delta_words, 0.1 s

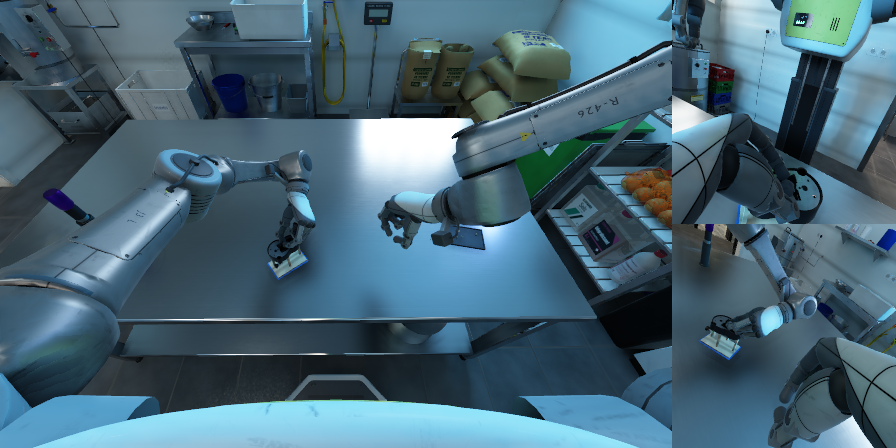R 127 459 318, -10 99 -4, -61 -3 79, 0, tips 18 39 122, 19 62 124, 6 47 80, -11 43 72. L -143 573 372, -48 64 -60, -71 12 69, 0, tips 18 -42 122, 20 -58 123, 7 -48 68, -11 -47 60. Base. Head 0 52. Camera 661, 0 79 61, 100 0 0

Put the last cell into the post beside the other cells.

R right 0 tipaway 0t500501500i500500500m500500500r500500500 L right 0t500494498i501505497m500501500r500500500 B500500500
